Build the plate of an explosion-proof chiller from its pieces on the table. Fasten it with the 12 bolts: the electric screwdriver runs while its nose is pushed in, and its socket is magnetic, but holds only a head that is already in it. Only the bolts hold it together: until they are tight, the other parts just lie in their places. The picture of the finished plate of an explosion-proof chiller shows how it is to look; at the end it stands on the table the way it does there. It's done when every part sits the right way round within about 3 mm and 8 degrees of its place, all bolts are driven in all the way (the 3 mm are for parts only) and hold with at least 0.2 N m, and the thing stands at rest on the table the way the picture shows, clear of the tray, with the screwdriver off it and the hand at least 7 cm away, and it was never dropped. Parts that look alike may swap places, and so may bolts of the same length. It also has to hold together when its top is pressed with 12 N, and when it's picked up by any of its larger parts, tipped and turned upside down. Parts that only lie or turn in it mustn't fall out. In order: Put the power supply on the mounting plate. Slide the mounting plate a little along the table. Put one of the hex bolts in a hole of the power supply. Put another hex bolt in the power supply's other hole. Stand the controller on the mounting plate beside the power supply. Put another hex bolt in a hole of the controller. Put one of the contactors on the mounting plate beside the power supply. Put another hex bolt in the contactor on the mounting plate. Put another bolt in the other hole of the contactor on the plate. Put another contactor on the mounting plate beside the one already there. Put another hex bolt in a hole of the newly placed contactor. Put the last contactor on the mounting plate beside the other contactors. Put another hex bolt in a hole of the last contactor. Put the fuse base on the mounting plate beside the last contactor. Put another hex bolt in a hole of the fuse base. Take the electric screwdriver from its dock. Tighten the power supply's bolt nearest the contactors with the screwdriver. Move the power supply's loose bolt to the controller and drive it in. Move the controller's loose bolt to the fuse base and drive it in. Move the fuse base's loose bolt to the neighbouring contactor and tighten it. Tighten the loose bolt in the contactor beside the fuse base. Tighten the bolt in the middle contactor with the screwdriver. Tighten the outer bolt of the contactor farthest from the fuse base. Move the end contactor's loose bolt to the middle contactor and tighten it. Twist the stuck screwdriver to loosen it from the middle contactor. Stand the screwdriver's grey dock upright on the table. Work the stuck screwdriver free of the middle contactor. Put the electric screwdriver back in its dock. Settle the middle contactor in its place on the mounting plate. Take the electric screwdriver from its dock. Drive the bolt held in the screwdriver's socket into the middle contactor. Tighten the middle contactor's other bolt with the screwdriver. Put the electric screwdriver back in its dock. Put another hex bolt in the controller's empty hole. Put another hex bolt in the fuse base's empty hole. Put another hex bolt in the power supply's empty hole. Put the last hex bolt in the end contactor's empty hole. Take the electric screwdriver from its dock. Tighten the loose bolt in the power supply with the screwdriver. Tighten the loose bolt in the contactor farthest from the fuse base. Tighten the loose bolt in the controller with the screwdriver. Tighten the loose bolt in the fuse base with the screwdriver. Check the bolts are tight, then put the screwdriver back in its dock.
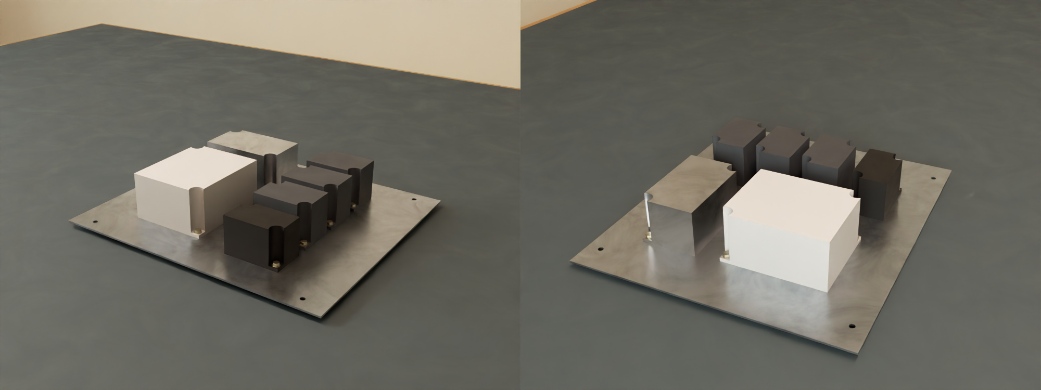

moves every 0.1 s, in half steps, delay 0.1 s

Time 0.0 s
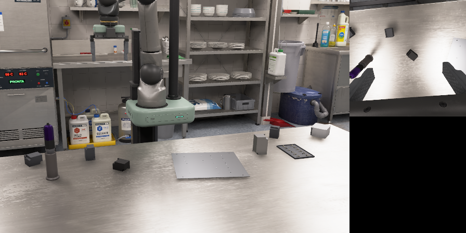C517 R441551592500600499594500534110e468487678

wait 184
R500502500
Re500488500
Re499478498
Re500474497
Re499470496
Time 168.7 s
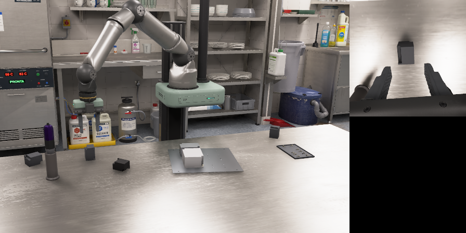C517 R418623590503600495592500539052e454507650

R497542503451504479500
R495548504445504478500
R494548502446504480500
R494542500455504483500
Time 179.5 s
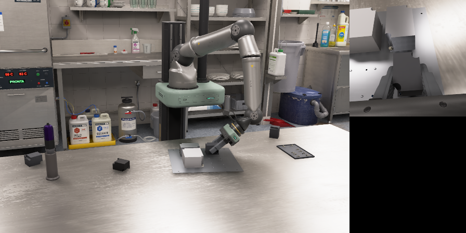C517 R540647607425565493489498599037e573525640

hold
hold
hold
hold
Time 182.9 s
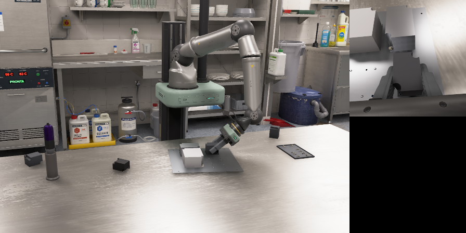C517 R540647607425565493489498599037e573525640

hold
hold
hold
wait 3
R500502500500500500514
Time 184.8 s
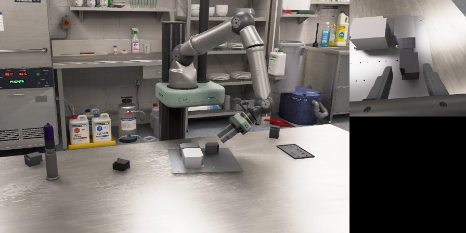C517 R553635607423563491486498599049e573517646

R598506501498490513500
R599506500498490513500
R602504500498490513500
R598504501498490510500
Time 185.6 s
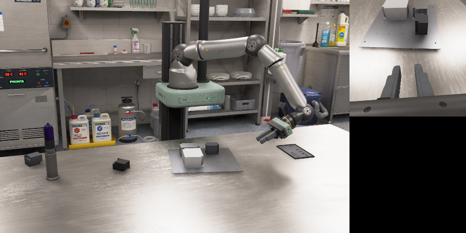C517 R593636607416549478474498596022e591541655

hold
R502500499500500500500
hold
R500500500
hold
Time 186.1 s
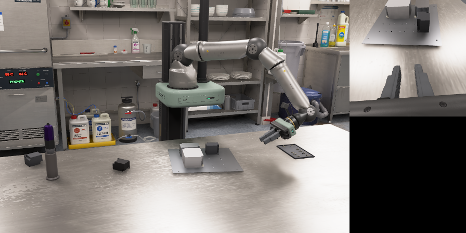C517 R595637607415548478473498596022e592545656

hold
B500504500
B500514500
B500528500
B500542500
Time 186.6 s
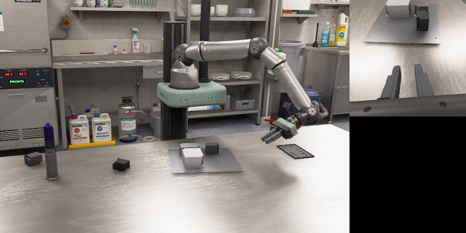C517 R599637608416549478473498596022e595545657

B500551500
B500556500
B500556499
B500552499
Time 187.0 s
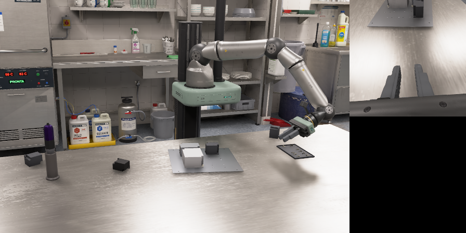C517 R621637616416549477473498596022e615545663

B499544500
B499533500
B501519500
hold
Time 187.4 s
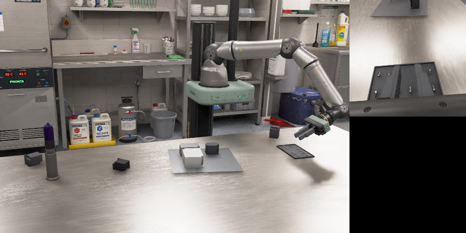C517 R638637621415548478473498596022e634545670

hold
hold
hold
hold
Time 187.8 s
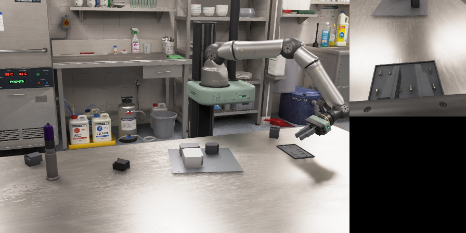C517 R638637621415548478473498596022e635545670

hold
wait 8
R500506500
R500516500
R501522502
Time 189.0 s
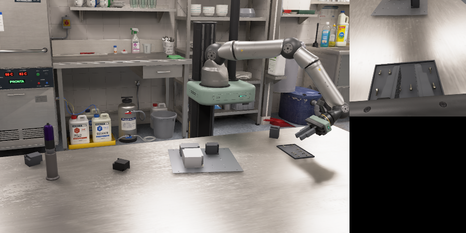C517 R638637621415549478473498596022e636545670

R501526502
R503526500
R503522500
R501514502
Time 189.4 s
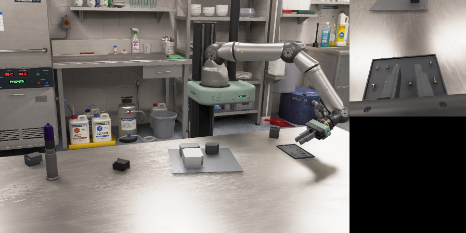C517 R638643621415548478473498596022e636550670

hold
hold
hold
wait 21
R500500500500500500489
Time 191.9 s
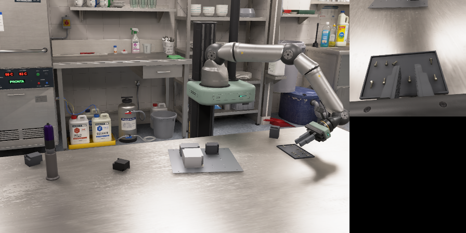C517 R639644621415549478473498596022e636552670

R500502500
R502506499
R500510500500498500500
R498514501
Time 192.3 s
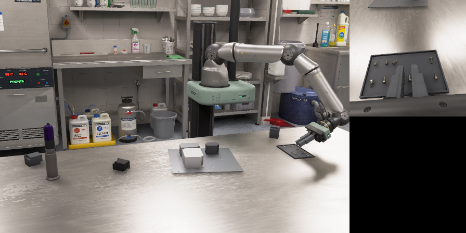C517 R639645621416549477473498596011e636552670

R501516502500498500500
R501518502
R501514502500498500500
R500510500
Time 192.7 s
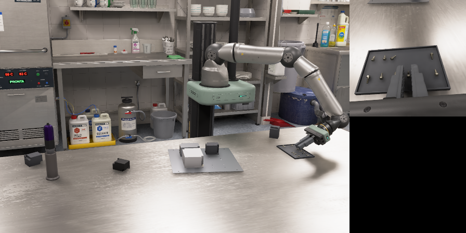C517 R639649622416548476472498596011e637555670

R500506500
R499504498
hold
hold
R498504501500500500489
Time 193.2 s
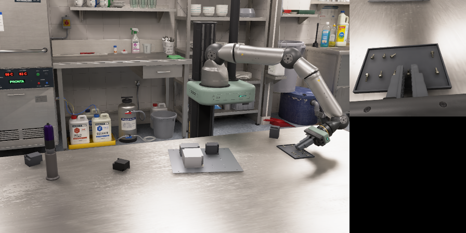C517 R639650621416548476471498596011e637556670

hold
hold
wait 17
R500502500
R497494500
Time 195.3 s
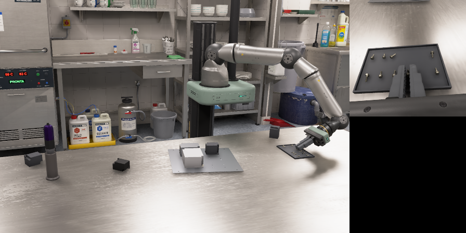C517 R639650622416548476471498596006e637557670

R493486501502502496500
R480474501502506490500
R464468501506510485500
R443466501506516476500
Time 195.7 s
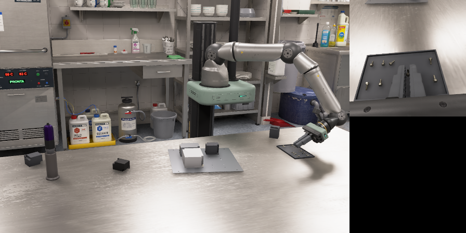C517 R634645622418554480475498597006e634545668

R428468501507520468500
R416472500507522462500
R411474500505524459500
R411474500503524461500
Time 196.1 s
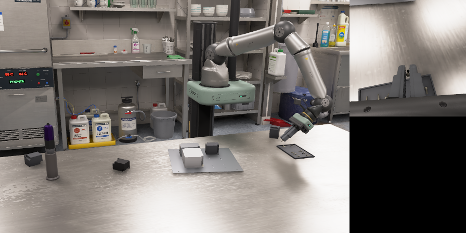C517 R619639622432573493488498599006e623526662

R412472498503524461500
R414470497501524460500
R414468497498524460500
R414472497495524460500
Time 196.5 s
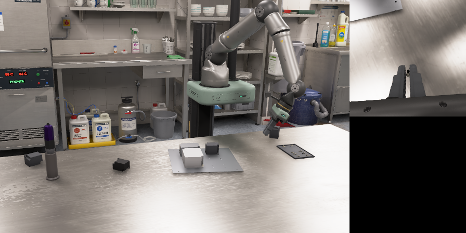C517 R600632621457590504506499600006e601505656

R415480496495524460500
R414490494494524458500
R411500494491524458500
R410506492488524461500
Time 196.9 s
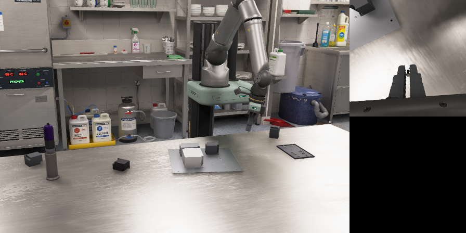C517 R581628620488599504524499597006e574491656

R414508491487522463500e361494500
R421510491487520466500
R428512490487520469500
R431510490485520470500
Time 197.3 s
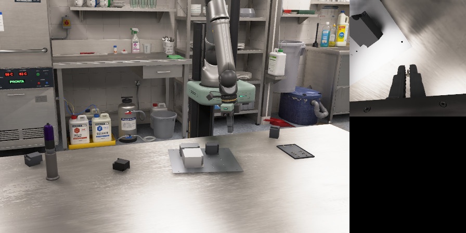C517 R562630618515599494539500592006e543490656

R430508491485518470500
R427506491484518472500
R426508489481520471500
R424512488480522470500
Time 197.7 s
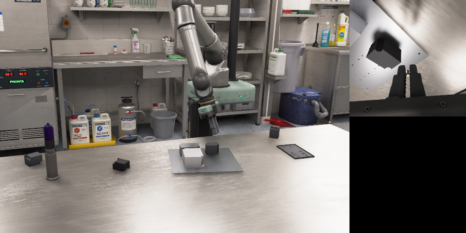C517 R547631616534592479552500585006e509498664

R435516485481520474500
R456520485485514482500
R480522488491508489500
R492518494
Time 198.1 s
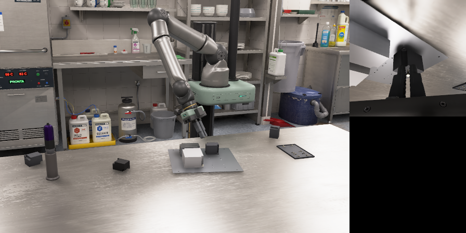C517 R535635613545581463563501578006e481515680

R500512497499500498500
hold
hold
hold
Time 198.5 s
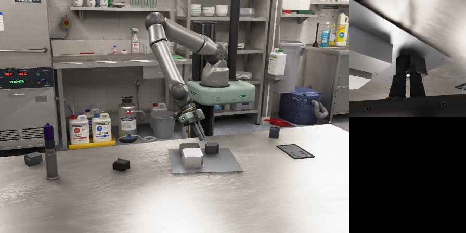C517 R534637612546580461563501578006e478519681

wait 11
R500502500
R502508499
R502518496
R502528496
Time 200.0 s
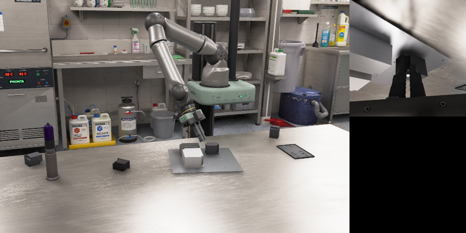C517 R535638612546580461563501578006e478520681

R502534496
R505532496
R506524498
R503518497
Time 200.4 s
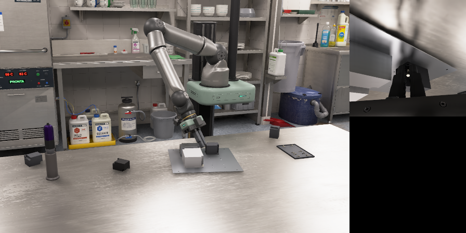C517 R535645611546580461563501578006e477526677

R502512499501500502500
R502508499504500505500
R502504499505500506500
R500504500505500506500
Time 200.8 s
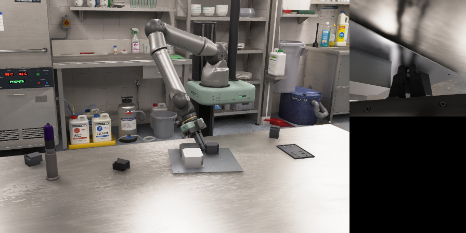C517 R536647610544582463563501578006e478527674

hold
R500502500501500502500
hold
hold
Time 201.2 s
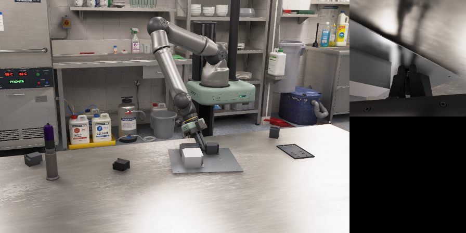C517 R536648610542583465563501578006e481524671

hold
hold
hold
hold
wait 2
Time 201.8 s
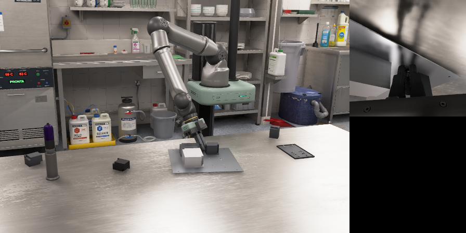C517 R536648610542583464563501578006e481524671

hold
hold
hold
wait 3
R500502500500500500514
